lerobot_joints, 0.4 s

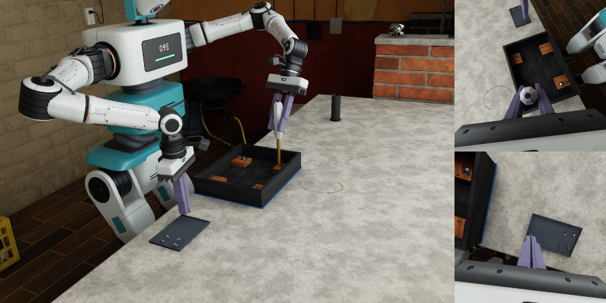R joints 88 67 -109 116 -99 68 42, 388 -292 39, 2 7 -100, 15 -99 -7, 2. L joints 107 35 -118 88 -50 60 115, 492 97 162, -9 -42 -90, -98 21 0, 28. Torso joints 342. Base. Camera 1050 -1151 637, -48 80 -38, 87 49 -5
{"right_j1.pos": 87.7, "right_j2.pos": 66.9, "right_j3.pos": -108.8, "right_j4.pos": 116.2, "right_j5.pos": -98.8, "right_j6.pos": 67.9, "right_j7.pos": 42.3, "right_grip.pos": 1, "left_j1.pos": 107.2, "left_j2.pos": 34.9, "left_j3.pos": -117.8, "left_j4.pos": 87.7, "left_j5.pos": -50.2, "left_j6.pos": 60.3, "left_j7.pos": 115.2, "left_grip.pos": 22, "t1.pos": 341.6, "forward.pos": 0.0, "left.pos": 0.0, "turn_left.pos": 0.0}

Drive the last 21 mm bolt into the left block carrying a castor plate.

{"right_j1.pos": 84.4, "right_j2.pos": 74.0, "right_j3.pos": -105.7, "right_j4.pos": 114.3, "right_j5.pos": -87.0, "right_j6.pos": 55.8, "right_j7.pos": 14.7, "right_grip.pos": 0, "left_j1.pos": 108.9, "left_j2.pos": 35.5, "left_j3.pos": -117.3, "left_j4.pos": 88.4, "left_j5.pos": -50.0, "left_j6.pos": 61.5, "left_j7.pos": 115.8, "left_grip.pos": 0, "t1.pos": 341.4, "forward.pos": 0.0, "left.pos": -0.1, "turn_left.pos": 0.0}
